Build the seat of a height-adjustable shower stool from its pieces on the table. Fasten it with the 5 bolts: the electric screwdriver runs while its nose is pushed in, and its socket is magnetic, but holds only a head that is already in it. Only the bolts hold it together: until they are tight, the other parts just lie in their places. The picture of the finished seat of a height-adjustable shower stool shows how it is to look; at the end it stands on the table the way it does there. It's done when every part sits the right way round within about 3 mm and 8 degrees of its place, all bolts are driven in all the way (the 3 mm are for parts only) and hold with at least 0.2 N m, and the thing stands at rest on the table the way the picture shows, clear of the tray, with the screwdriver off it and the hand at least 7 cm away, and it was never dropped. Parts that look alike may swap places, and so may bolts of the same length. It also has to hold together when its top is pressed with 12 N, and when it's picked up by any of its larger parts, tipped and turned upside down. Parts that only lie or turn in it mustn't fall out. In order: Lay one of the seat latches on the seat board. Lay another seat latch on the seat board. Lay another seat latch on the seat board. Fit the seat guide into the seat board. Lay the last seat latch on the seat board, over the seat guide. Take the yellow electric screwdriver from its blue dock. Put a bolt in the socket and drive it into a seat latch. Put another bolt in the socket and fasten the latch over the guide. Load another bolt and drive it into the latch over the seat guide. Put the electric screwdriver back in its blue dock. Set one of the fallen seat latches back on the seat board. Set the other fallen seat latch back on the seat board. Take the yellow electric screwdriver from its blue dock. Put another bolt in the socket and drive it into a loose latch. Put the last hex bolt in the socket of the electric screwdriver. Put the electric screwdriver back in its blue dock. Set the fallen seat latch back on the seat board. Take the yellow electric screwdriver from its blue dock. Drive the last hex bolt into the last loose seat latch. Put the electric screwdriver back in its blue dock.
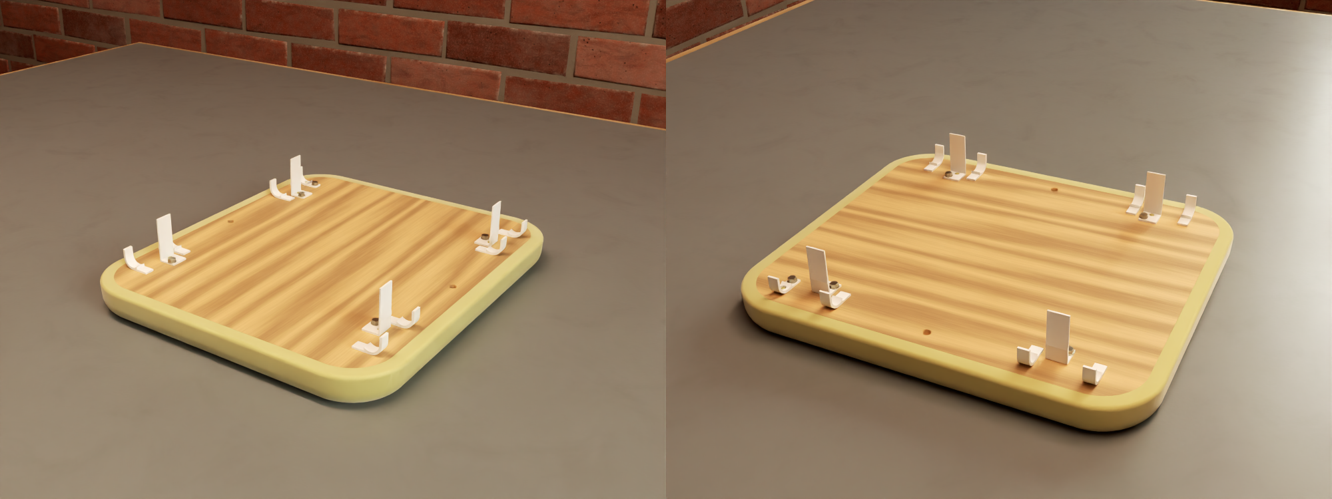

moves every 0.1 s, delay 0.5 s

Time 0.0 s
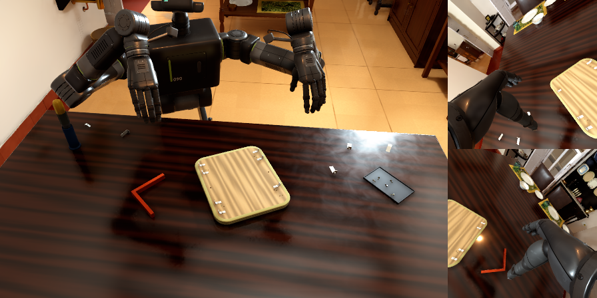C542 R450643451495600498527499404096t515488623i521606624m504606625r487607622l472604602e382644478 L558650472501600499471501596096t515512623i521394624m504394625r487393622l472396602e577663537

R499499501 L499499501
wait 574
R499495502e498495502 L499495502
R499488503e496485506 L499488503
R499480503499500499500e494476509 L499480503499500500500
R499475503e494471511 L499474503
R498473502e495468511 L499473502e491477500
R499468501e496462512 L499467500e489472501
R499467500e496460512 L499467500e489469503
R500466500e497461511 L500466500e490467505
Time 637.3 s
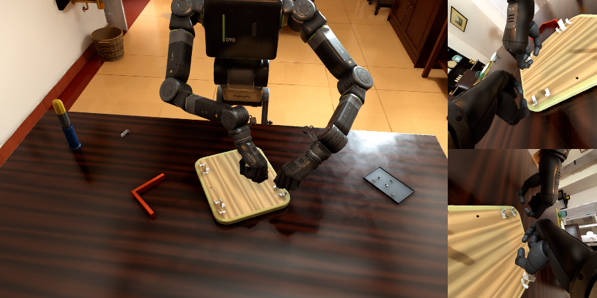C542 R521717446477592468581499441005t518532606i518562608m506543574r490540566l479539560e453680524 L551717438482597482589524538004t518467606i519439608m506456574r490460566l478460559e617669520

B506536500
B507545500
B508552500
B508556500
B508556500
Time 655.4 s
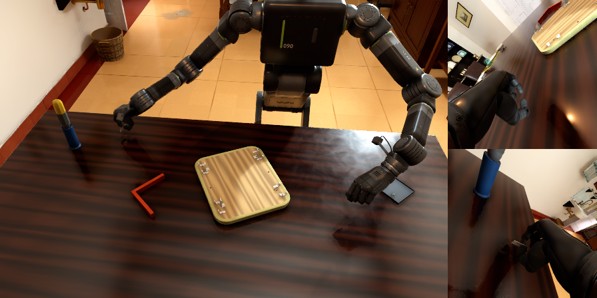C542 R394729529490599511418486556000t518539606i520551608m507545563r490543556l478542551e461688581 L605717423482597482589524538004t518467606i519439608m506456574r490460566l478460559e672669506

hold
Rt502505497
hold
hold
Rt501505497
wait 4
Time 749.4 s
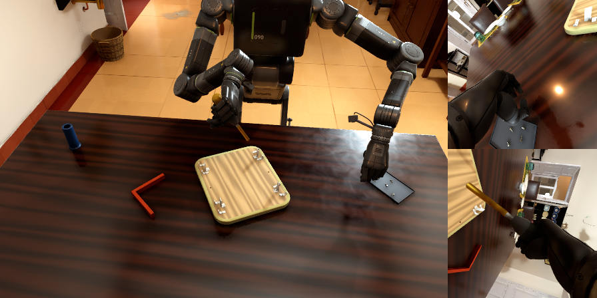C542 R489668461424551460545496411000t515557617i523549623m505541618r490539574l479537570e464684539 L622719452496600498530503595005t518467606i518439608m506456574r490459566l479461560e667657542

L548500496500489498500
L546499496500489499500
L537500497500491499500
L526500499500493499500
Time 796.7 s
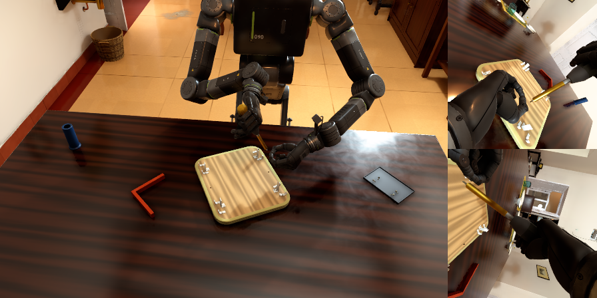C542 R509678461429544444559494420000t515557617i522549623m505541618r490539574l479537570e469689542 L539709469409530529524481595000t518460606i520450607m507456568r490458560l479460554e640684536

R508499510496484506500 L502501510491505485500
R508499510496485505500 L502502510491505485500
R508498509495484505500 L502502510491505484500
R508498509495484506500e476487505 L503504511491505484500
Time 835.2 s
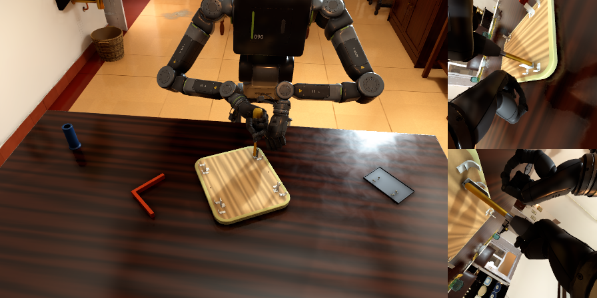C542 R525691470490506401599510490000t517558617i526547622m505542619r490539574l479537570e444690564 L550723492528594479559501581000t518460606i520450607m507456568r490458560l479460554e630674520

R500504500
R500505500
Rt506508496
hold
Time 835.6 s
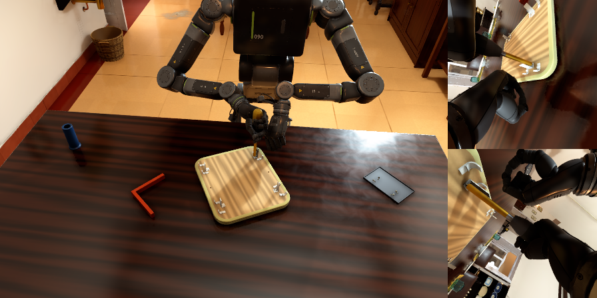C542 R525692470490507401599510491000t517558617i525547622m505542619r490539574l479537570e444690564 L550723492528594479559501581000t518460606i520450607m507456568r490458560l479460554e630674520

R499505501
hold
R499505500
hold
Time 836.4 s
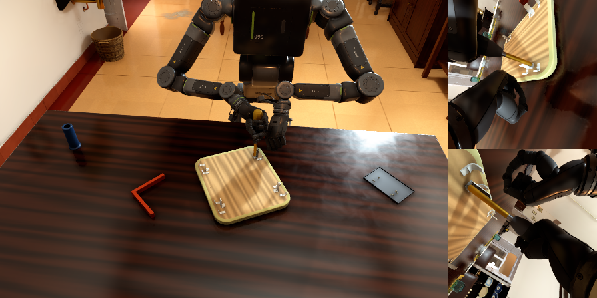C542 R525692470490507401599510491000t517558617i525547622m505542619r490539574l479537570e444690563 L550723492528594479559501581000t518460606i520450607m507456568r490458560l479460554e630674520

hold
hold
hold
Re503505507
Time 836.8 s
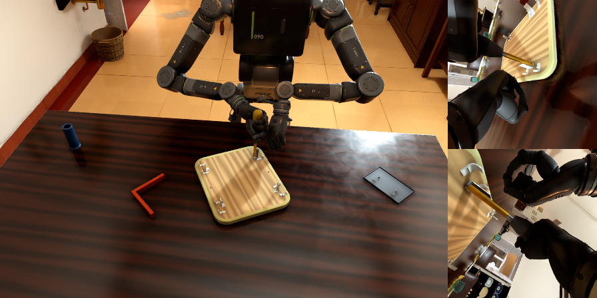C542 R525693470490508401599510491000t517558617i525547622m505542619r490539574l479537570e444690563 L550723492528594478559501581000t518460606i520450607m507456568r490458560l479460554e630674520

hold
hold
hold
R500505501
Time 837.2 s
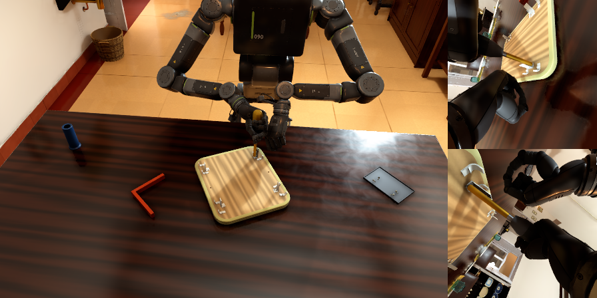C542 R525693470490508401599510491000t517558617i525547622m505542619r490539574l479537570e444690563 L550723492528594479559501581000t518460606i520450607m507456568r490458560l479460554e630674520

hold
R500506501
Rt507509495
hold
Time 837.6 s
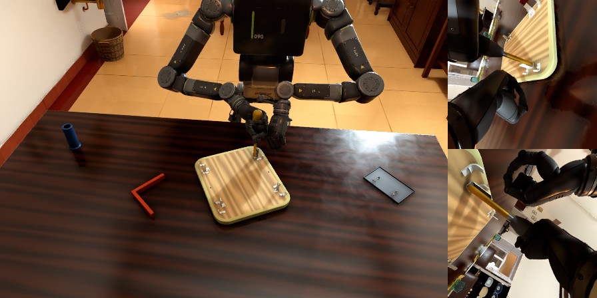C542 R525693470490508401599510491000t517558617i525547622m505542619r490539574l479537570e445690564 L550723492528594478559501581000t518460606i520450607m507456568r490458560l479460554e630674520

hold
hold
R499506501
hold
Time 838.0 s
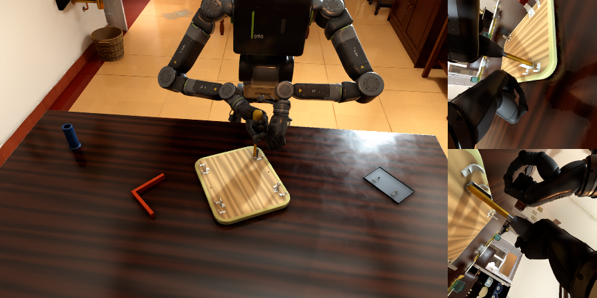C542 R525693470490507401599510491000t517558617i525547622m505542619r490539574l479537570e445690564 L550723492528594478559501581000t518460606i520450607m507456568r490458560l479460554e630674520

hold
hold
hold
hold
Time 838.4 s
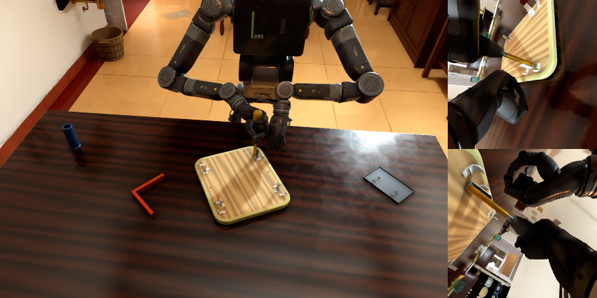C542 R525693470490507401599510491000t517558617i525547622m505542619r490539574l479537570e445690564 L550723492528594479559501581000t518460606i520450607m507456568r490458560l479460554e630674520

hold
R499506501
hold
hold
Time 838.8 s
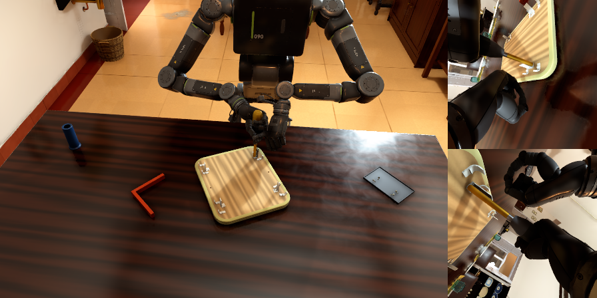C542 R525693470490507401599510491000t517558617i525548622m505542619r490539574l479537570e445691565 L550723492528594479559501581000t518460606i520450607m507456568r490458560l479460554e630674520

hold
hold
hold
hold
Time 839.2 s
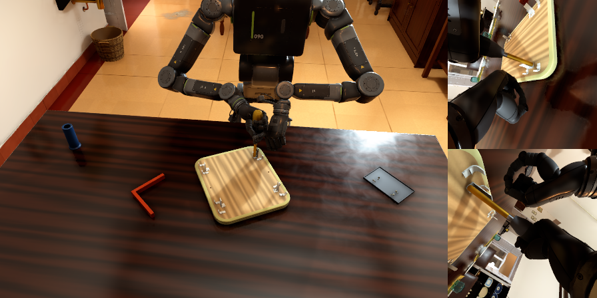C542 R525693470490507401599510491000t517558617i525547622m505542619r490539574l478537570e445691565 L550723492528594478559501581000t518460606i520450607m507456568r490458560l479460554e630674520

hold
hold
hold
hold
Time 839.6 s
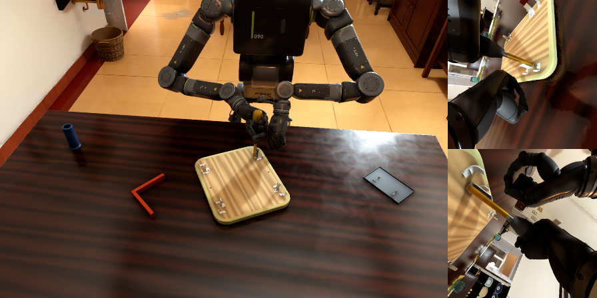C542 R525693470490507401599510491000t517558617i525548622m505542619r490539574l478537570e445691565 L550723492528594478559501581000t518460606i520450607m507456568r490458560l479460554e630674520

R499505501
R499502500
R499499500
R499497501
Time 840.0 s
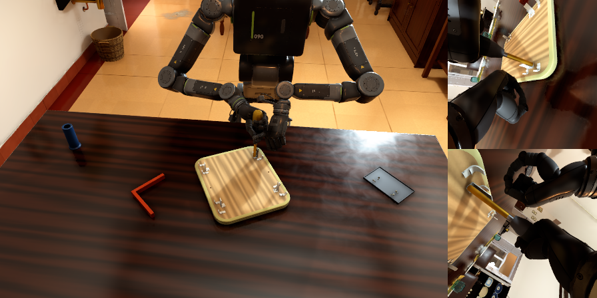C542 R525693470490507401599510491000t517558617i525548622m505542619r490539574l478537570e445691565 L550723492528594478559501581000t518460606i520450607m507456568r490458560l479460554e630674520

R499497501
R499498501
R499484501
R499462501
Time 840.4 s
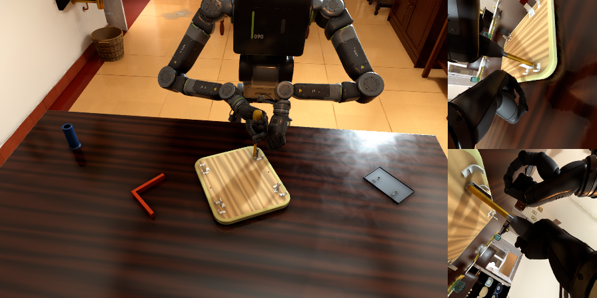C542 R525693470490508401599510491000t517558617i525548622m505542619r490539574l478537570e445691564 L550723492528594479559501581000t518460606i520450607m507456568r490458560l479460554e630674520

R500457501500499501500
R501475502
hold
hold
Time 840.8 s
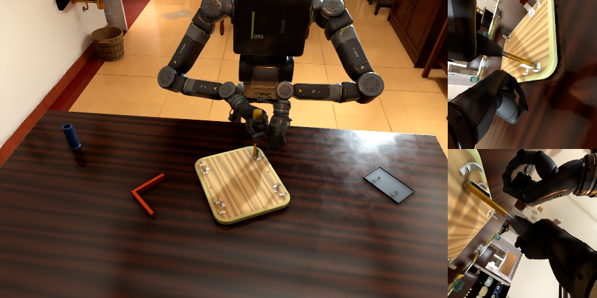C542 R525692470490507401599510490000t517558617i525548622m505542619r490539574l479537570e445690564 L550723491528594479559501581000t518460606i520450607m507456568r490458560l479460554e630674520

R500499501
hold
hold
hold
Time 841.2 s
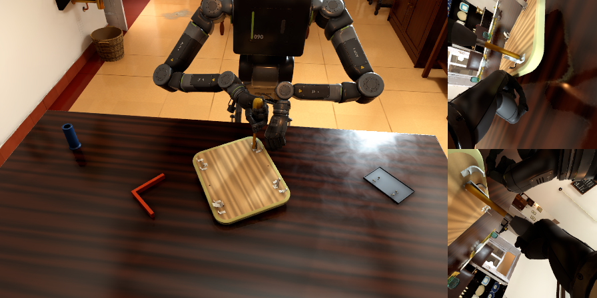C542 R524680470490505401599511491000t517558617i525548622m505542619r490539574l479537570e442685559 L550723491528594479559501581000t518460606i520450607m507456568r490458560l479460554e630674520

hold
Rt507509495
hold
hold
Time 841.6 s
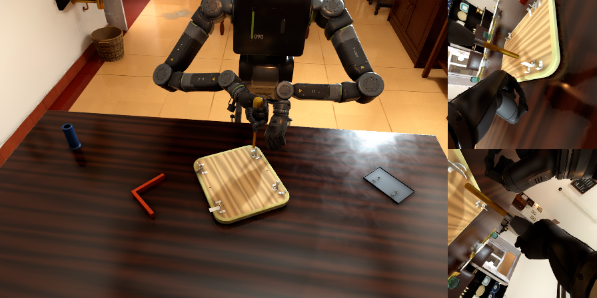C542 R525680470490506401599511491000t517558617i525548622m505542619r490539574l479537570e442685558 L550723491528594479559501581000t518460606i520450607m507456568r490458560l479460554e630674520

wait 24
Rt508510495
hold
Ri495490495
hold
hold
Ri496490496
Rt509510494
hold
hold
Ri498489495
hold
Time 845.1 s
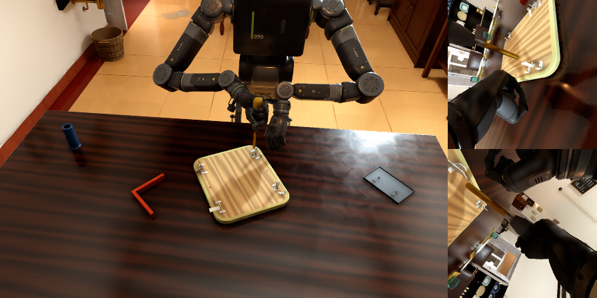C542 R524680470490506401599511491000t516558617i524548623m505542619r490539573l479537570e442685558 L550723491528594479559501581000t518460606i520450607m507456568r490458560l479460554e630674520

hold
hold
hold
hold
Rt510509494
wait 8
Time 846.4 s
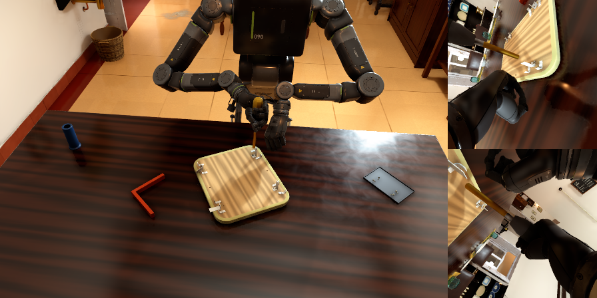C542 R524680470490506401599511491000t515558617i523549623m505541618r490539574l479537570e442685558 L550723491528594479559501581000t518460606i520450607m507456568r490458560l479460554e630674520

Rt510509495
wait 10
Rt509509495
hold
hold
hold
hold
hold
hold
hold
Ri498489495
hold
hold
Ri496489495
hold
hold
Ri500490495
Rt511509495
hold
Ri496489495
Ri496489495
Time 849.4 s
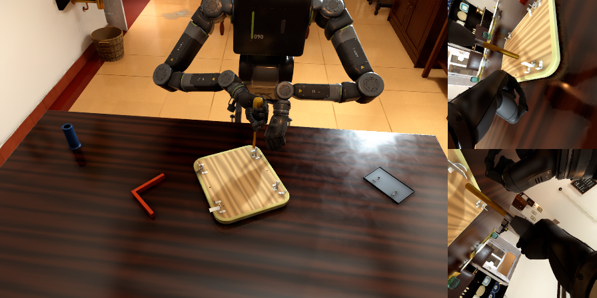C542 R524680470490506401599511491000t513558617i520549623m505540617r490539574l479537570e442685558 L550723491528594479559501581000t518460606i520450607m507456568r490458560l479460554e630674520

Ri498489495
Ri499490495
Rt507508496i495489495
Rt506507496i494489495
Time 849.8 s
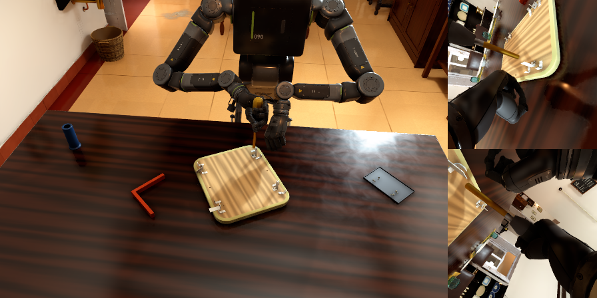C542 R524680470490506401599511491000t516558617i524548623m505542619r490539573l479537570e442685558 L550723491528594479559501581000t518460606i520450607m507456568r490458560l479460554e630674520

Ri497489495
Rt511509495i501491496
hold
Rt509508496i497490495
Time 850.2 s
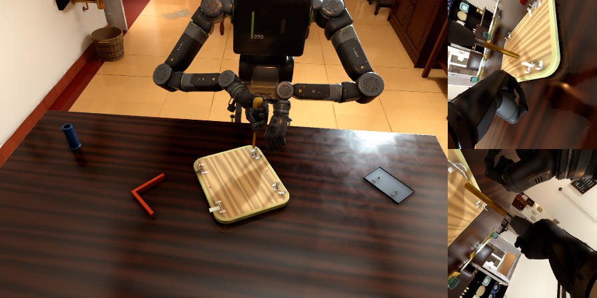C542 R524680470490506401599511491000t517558617i525548623m505542619r490539573l479537570e442685558 L550723491528594479559501581000t518460606i520450607m507456568r490458560l479460554e630674520

Ri496489495
Ri497489495
Ri499490495
hold
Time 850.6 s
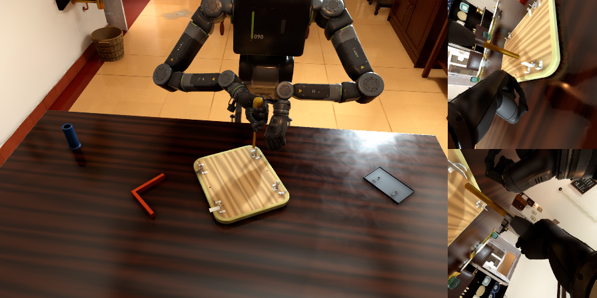C542 R524680470490506401599511491000t515558617i523548623m505541618r490539573l479537570e442685558 L550723491528594479559501581000t518460606i520450607m507456568r490458560l479460554e630674520

Ri497490495
hold
hold
Ri499490496
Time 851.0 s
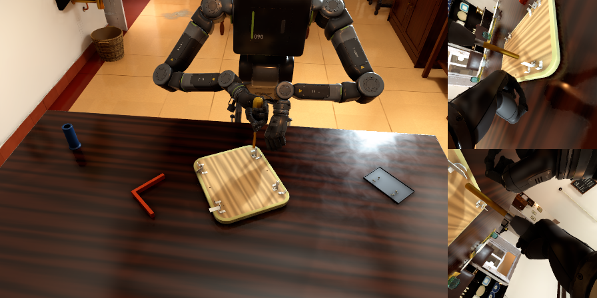C542 R524680470490506401599511491000t515558617i522549623m505540618r490539573l479537570e442685558 L550723491528594479559501581000t518460606i520450607m507456568r490458560l479460554e630674520

hold
hold
Rt508508496i497489495
hold
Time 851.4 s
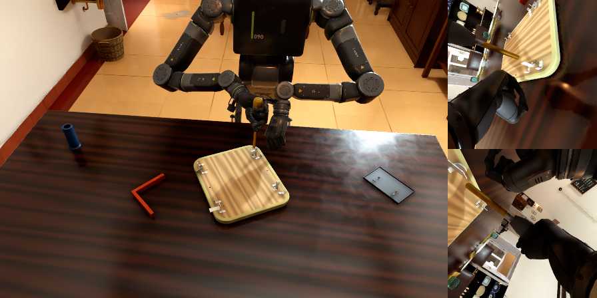C542 R524680470490506401599511491000t514558617i521549623m505540618r490539573l479537570e442685558 L550723491528594479559501581000t518460606i520450607m507456568r490458560l479460554e630674520

hold
Rt507507496
Ri496489494
hold
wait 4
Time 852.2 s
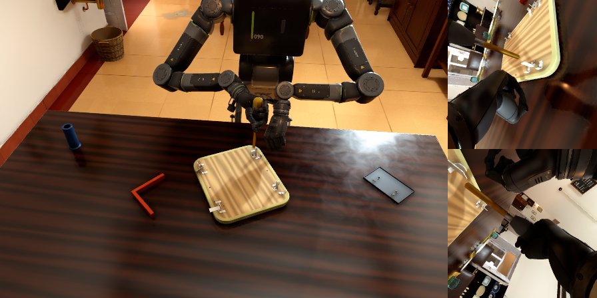C542 R524680470490506401599511491000t516558617i524548623m505541619r490539573l479537570e442685558 L550723491528594479559501581000t518460606i520450607m507456568r490458560l479460554e630674520

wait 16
Rt506508496i494491496
hold
hold
Rt511509495i500492497
hold
hold
Ri498490495
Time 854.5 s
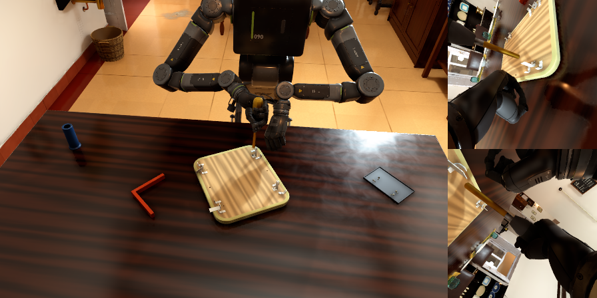C542 R524680470490506401599511491000t516558617i524548622m505542619r490539573l479537570e442685558 L550723491528594479559501581000t518460606i520450607m507456568r490458560l479460554e630674520

hold
Rt509508495
Ri498491496
hold
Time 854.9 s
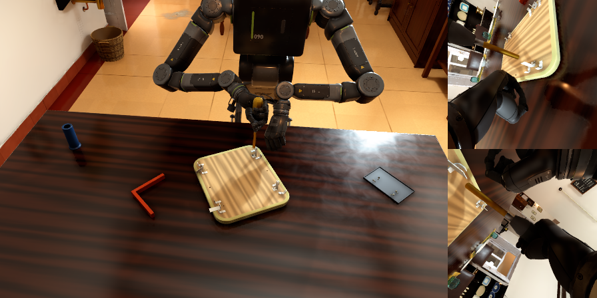C542 R524680470490506401599511491000t515558617i522549623m505540618r490539573l479537570e442685558 L550723491528594479559501581000t518460606i520450607m507456568r490458560l479460554e630674520

Rt509508496
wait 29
Rt508508496
hold
hold
hold
hold
hold
hold
hold
hold
hold
B504506500
B511517500
B520530500
B526540500
B529545500
B527542500
B522534500
